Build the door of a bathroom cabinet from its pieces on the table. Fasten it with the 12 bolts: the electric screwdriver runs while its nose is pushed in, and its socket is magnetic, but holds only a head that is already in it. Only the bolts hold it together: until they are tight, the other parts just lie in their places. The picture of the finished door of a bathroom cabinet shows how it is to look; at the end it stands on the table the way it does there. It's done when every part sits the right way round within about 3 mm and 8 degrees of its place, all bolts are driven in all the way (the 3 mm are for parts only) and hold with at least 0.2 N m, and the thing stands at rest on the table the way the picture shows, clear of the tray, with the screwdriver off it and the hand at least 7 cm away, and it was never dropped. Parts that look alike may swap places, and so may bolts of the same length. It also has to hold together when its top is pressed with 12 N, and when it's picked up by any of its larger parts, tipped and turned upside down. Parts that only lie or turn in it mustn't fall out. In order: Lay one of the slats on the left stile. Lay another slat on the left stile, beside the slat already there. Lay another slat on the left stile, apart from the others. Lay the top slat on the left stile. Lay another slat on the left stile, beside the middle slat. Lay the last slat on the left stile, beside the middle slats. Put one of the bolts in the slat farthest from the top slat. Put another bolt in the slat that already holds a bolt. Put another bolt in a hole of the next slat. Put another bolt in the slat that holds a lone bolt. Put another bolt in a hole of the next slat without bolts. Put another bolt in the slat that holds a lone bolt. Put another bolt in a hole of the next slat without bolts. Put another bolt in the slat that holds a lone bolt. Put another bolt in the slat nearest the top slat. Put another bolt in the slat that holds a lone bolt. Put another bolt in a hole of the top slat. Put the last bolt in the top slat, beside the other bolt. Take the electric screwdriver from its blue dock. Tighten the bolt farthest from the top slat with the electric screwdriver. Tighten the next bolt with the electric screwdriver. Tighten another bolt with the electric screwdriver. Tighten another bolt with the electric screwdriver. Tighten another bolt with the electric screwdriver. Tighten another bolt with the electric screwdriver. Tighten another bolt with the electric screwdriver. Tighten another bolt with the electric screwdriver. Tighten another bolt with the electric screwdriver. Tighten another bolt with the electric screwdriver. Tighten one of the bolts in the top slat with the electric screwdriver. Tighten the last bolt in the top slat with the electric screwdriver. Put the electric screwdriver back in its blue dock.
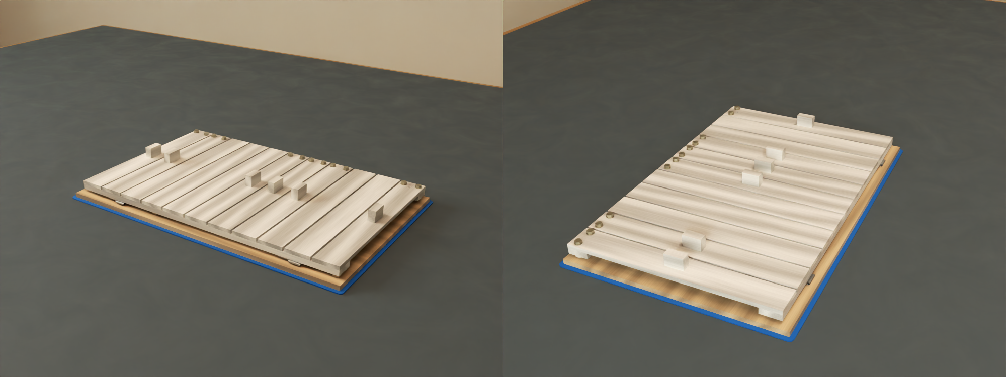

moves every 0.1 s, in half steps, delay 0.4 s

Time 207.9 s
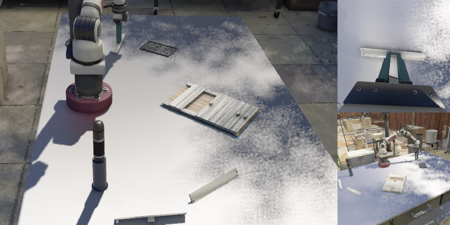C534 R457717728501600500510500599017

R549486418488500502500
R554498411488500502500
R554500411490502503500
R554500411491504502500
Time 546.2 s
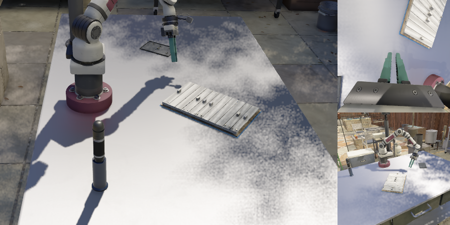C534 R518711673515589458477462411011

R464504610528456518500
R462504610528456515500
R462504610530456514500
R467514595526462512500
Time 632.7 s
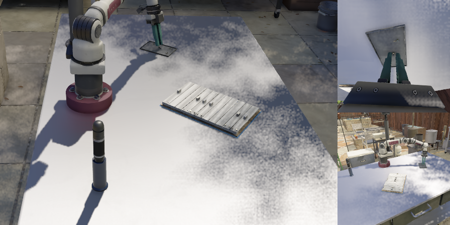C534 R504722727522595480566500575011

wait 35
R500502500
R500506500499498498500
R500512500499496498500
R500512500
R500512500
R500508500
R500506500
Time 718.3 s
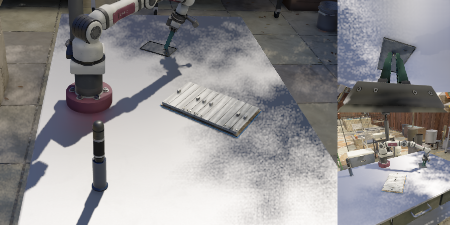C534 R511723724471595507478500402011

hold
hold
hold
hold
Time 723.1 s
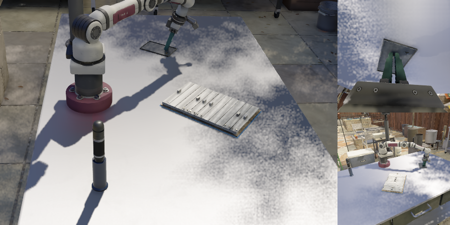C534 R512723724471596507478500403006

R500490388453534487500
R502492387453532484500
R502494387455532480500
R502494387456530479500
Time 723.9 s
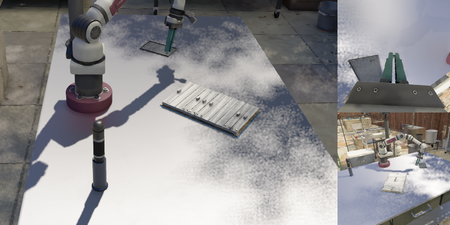C534 R513713689485595471440468427006

R504490390463520471500
R504488390464518473500
R503488391466518471500
R502488389467516470500
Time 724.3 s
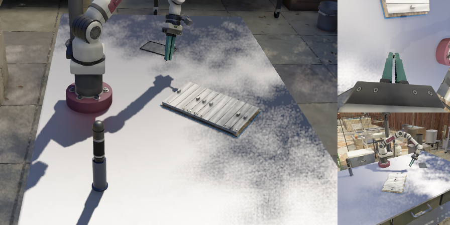C534 R513711665494586449422464449006

R503488391470514470500
R503490391473512471500
R501492392474512472500
R501494398477512472500
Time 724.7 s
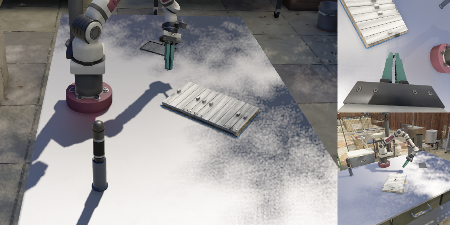C534 R514709641502571430409472468006

R500502403480512473500
R500516422485510479500
R500534450490506488500
R501542476495502494500
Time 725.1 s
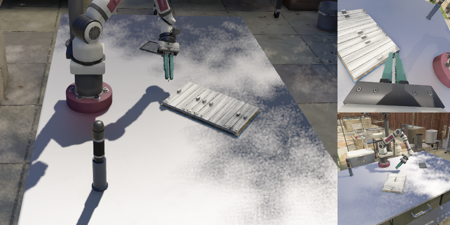C534 R515707616509555417402489482006

R501538494
R500528500502500499500
R500514500
hold
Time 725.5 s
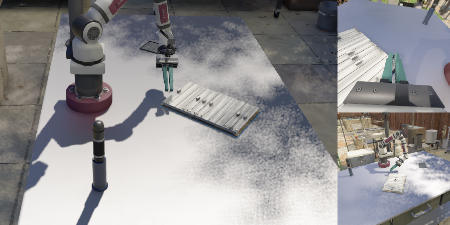C534 R515712604510547412401498487006

hold
hold
hold
hold
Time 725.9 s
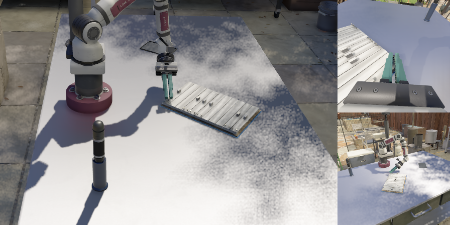C534 R515716604511547413401499487006

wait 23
R500502500
R500504500
R500506500
R500506500
R500506500
R500506500
R500504500
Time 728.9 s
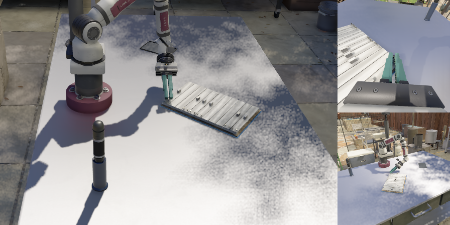C534 R515717604511547412401499487006

R500504500
hold
hold
hold
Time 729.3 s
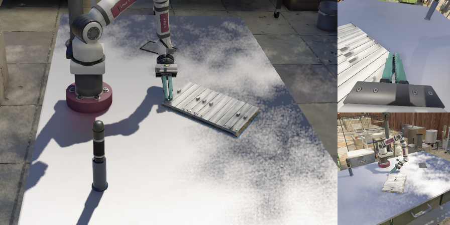C534 R515718604511547412401499487006

hold
hold
hold
hold
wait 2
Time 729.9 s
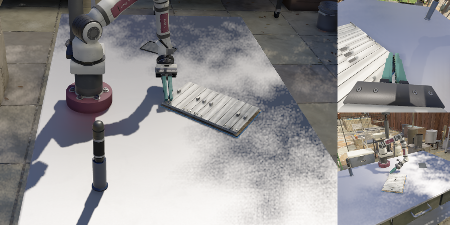C534 R515718604511547412401499487006

R498500501
hold
hold
hold
R500502500
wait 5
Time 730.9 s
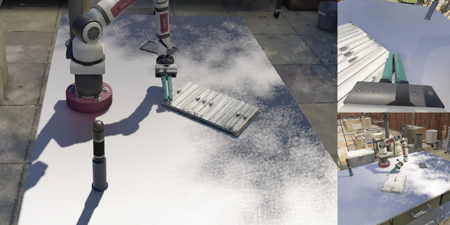C534 R515719604511547412401499487006

hold
hold
hold
R500502500
hold
R500504500
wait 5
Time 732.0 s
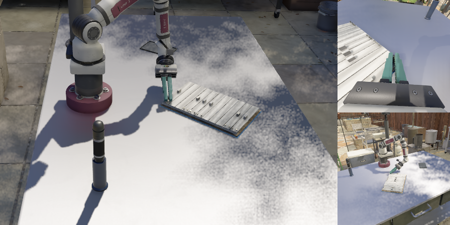C534 R515719604511547412401499487006

hold
hold
hold
hold
R500502500500500500514
R500502500500500500505
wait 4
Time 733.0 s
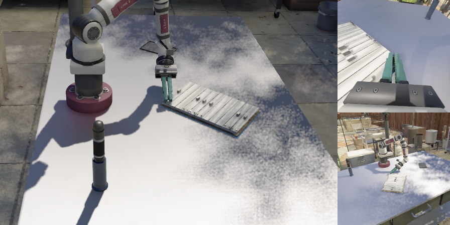C534 R515720604511547412401499487011

hold
hold
hold
hold
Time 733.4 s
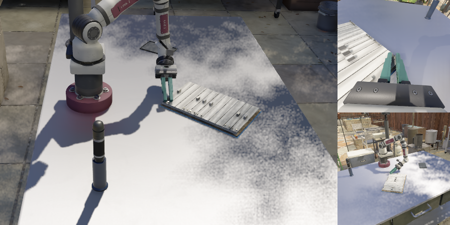C534 R515720604511547413401499487011

hold
hold
hold
hold
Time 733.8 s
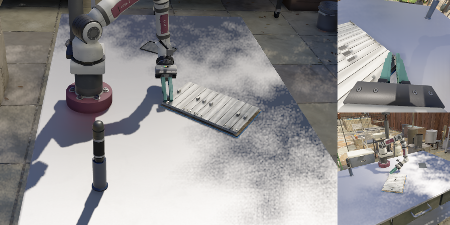C534 R515720604511547413401499487011

hold
hold
hold
hold
hold
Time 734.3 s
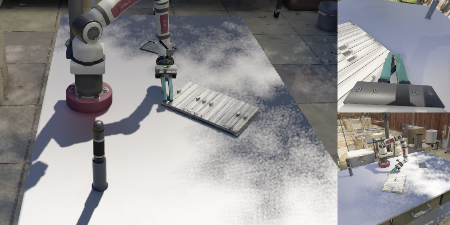C534 R515720604511547413401499487011

hold
hold
hold
hold
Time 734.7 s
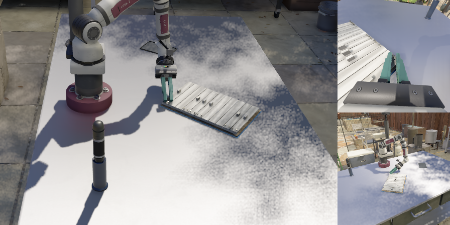C534 R515720604511547413401499487011

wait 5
R500496503
R499484506
R497468513502500499500
R496450524503502495500
R498446538507508486500
R500468562517518470500
R499490584527526457504
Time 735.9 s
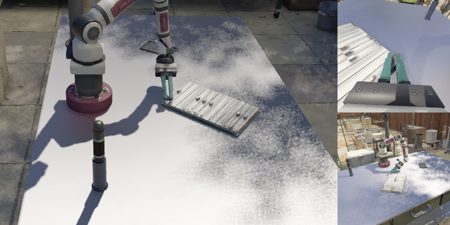C534 R515716605511548413401500487011

R500502591533530455500
R502506592534534456500
R503506591535538458500
R503506591536540459500
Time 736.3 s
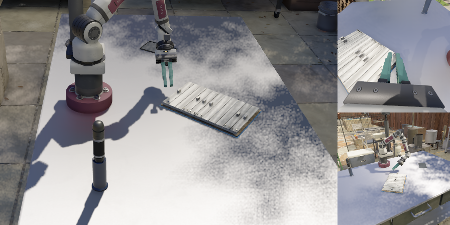C534 R514709618512556418402520499012

R502508592537540464500
R500508594537542466500
R501506595537546469500
R501506595538548471503
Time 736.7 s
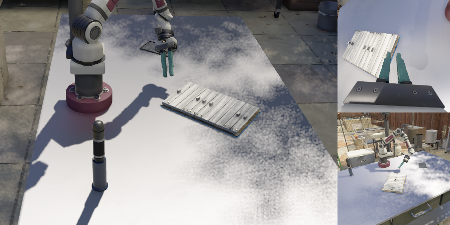C534 R515710640513573432420548536015

R501506595538550474500
R501504598536550478500
R501502598536552481500
R499502599536554483500
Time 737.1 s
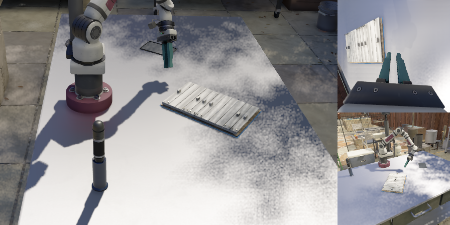C534 R514711659511585449449549571018

R501504601535554486500
R502504602537556488500
R501504601536556491500
R501504601535556495500
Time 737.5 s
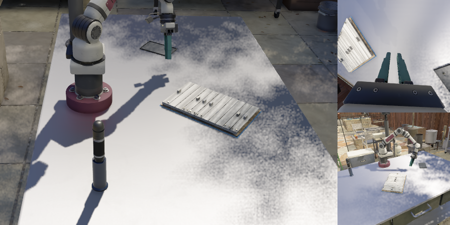C534 R514711677508593465483536592018

R501506601533558499500
R500512591530552501500
R501530567523540502500
R501544541513524503500
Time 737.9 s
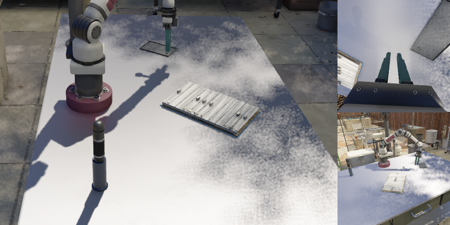C534 R514712701505599488529510595018

R501544520505512503500
R501536507
hold
R502506499500500500500
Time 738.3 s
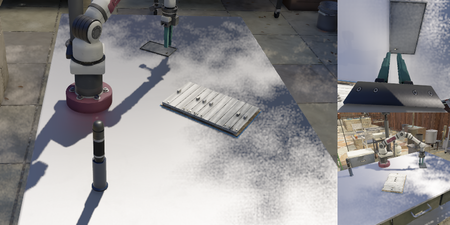C534 R513719713501600499552500586018

hold
hold
hold
hold
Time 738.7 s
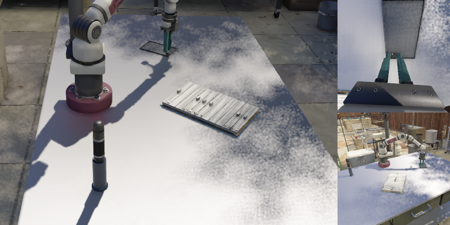C534 R513722714501600499552500585018

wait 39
R500506500
R500512500500502500500
R501514502
R501512502
R500508500
R500506500
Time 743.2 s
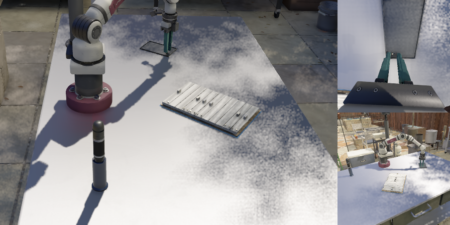C534 R513723714501600499553500585018

hold
hold
hold
hold
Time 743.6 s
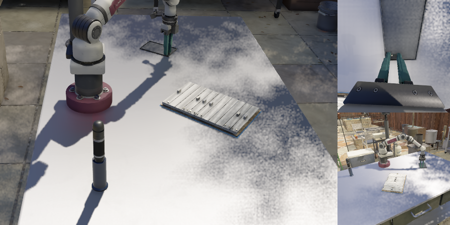C534 R513725714501600499553500585018

hold
hold
hold
R500502500500500500495
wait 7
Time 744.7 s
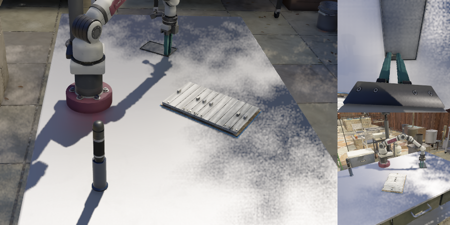C534 R513725714501600499553500585014

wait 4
R500494500
R498484501
R490480506
R482486513500498500500
R483500511
R490512506
R496516501
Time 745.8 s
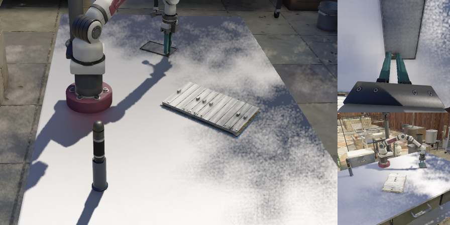C534 R512722715501600499553500585014

R500514500
R500508500
hold
hold
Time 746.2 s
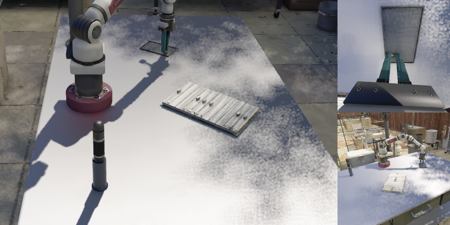C534 R510724716501600499552500585014

hold
hold
R500500500500500500505
hold
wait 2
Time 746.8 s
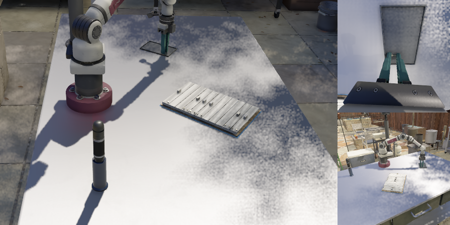C534 R510725716501600499552500585014

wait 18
R500492500500496500500
R500482500502492499495
R500474500503478497500
R500472500506462495500
R500476500506448492500
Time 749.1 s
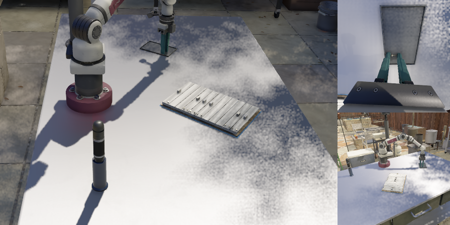C534 R510725716501600499552500586019

R500482497508440491500
R499486498507438489500
R499488498507438486497
R500488500506438485500
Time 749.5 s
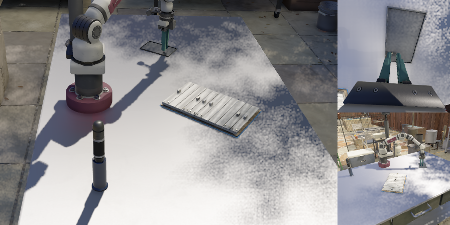C534 R510720716503600503533496594014

R500486500506438485500
R499486498504438483500
R499488498505438481500
R499490498503438479500
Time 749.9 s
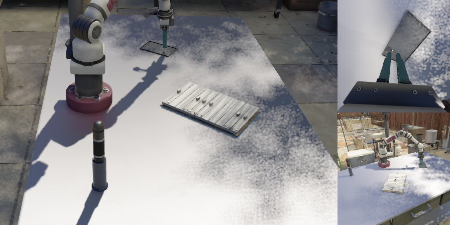C534 R510717716509599512487489599012

R499494498503440479500
R497510497500446482500
R497528497497456484500
R497538497495472491500
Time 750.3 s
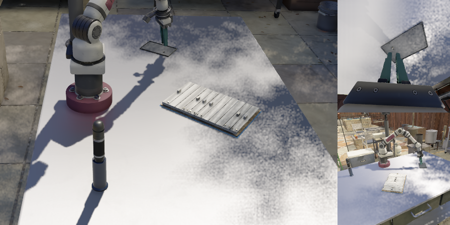C534 R510714716514597521442491581011

R499534498496488498500
R500524497
R502510499498500501500
R500502500
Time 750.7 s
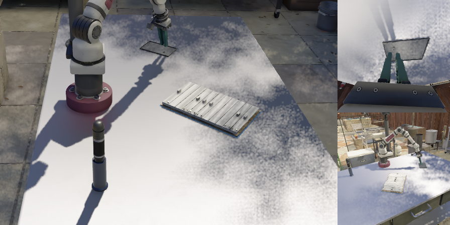C534 R510719716517595527415500553011

hold
hold
hold
hold
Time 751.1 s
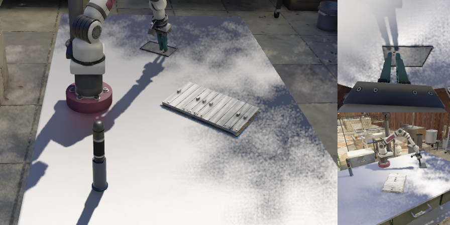C534 R510722715516595525415500552011

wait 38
R500502500
R500508500
R500512500500498500500
R500512500
R500510500
R500508500
R500506500
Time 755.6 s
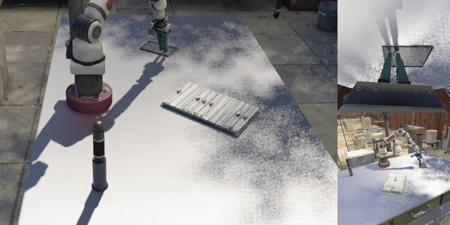C534 R510723715516595525415500552011

hold
hold
hold
hold
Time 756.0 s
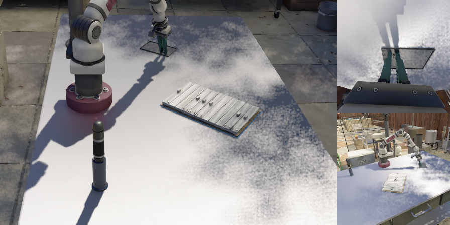C534 R510725715516595526414500552011

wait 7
R500502500500500500489
hold
hold
hold
hold
hold
hold
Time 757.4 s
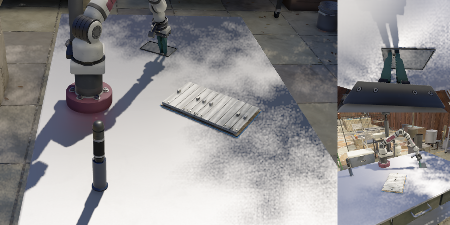C534 R510725715516595526414500552006

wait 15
R498496501
R498484501502500499500
R501466494503500497500
R502448480500496497500
R502448459492492496500
R501468429479488497500
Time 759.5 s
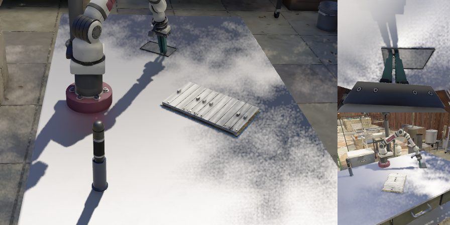C534 R510723716516595526414500552006

R501486408469486500500
R502494399464486501500
R502496399464486501500
R499498399463484499500
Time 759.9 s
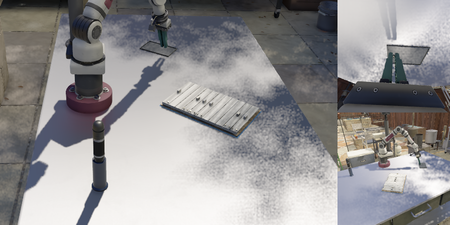C534 R510714707517596522412505547006

R501496401462486501500
R502496402462486501500
R502496402463486502500
R502496405463488502500
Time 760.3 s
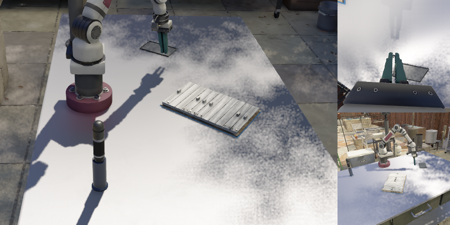C534 R510713683516599497407516532006

R501494408461490504500
R503494409461488504500
R503494409461488504500
R501492411461490504500
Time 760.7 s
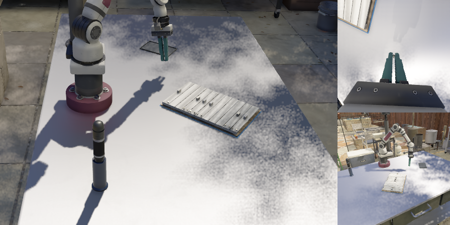C534 R511712665515596477404520520006

R501490411463490505500
R501490413463490505500
R502490415461492506500
R502492418462492508500
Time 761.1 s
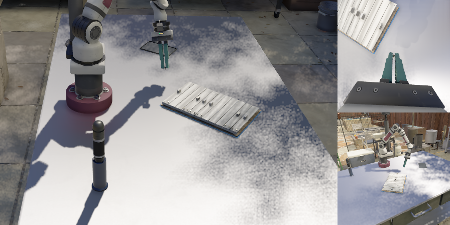C534 R511710644515586451402521505006

R502492421462492508500
R499490420461494509500
R500494422462494511500
R500502425465496511500
